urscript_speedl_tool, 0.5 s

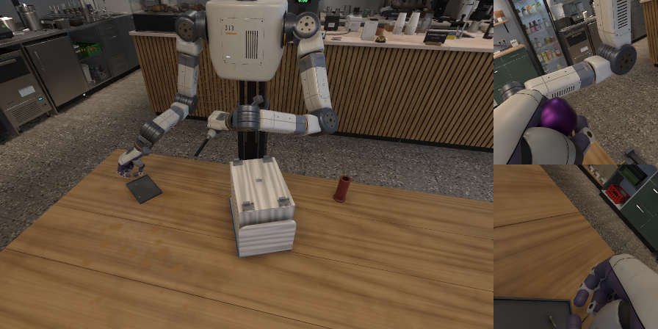R -475 667 764, -7 100 -7, -97 -8 -22, 3, tips 18 34 106, 18 60 108, 7 44 74, -9 40 66, -21 39 60. L -101 476 813, -13 87 47, 84 35 -42, 0, tips 36 -65 102, 20 -35 71, 5 -35 70, -9 -32 63, -22 -31 61. Base. Camera 712, 0 62 79, 100 0 0

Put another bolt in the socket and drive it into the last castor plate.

speedl(in_tool([-0.002, -0.006, 0.003, 0.00, 0.02, 0.48]), a=5) # right
rq_move(248) # right
set_thumb([0.000, 0.000, 0.000]) # right
set_index([0.000, 0.000, 0.000]) # right
set_middle([0.000, 0.000, 0.000]) # right
set_ring([0.000, 0.000, 0.000]) # right
set_little([0.000, 0.000, 0.000]) # right
speedl(in_tool([0.000, 0.000, 0.000, 0.00, 0.00, 0.00]), a=5) # left
rq_move(255) # left
set_thumb([0.000, 0.000, 0.000]) # left
set_index([0.000, 0.000, 0.000]) # left
set_middle([0.000, 0.000, 0.000]) # left
set_ring([0.000, 0.000, 0.000]) # left
set_little([0.000, 0.000, 0.000]) # left
set_base([0.000, 0.000, 0.000])
